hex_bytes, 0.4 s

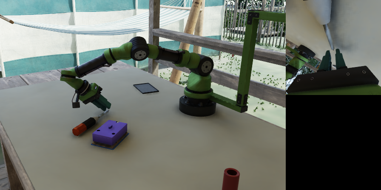R -161 511 1210, 65 72 26, -75 54 38, 18. Camera 548, 0 35 94, 100 -1 0

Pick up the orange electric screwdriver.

93878A6136527CB908775
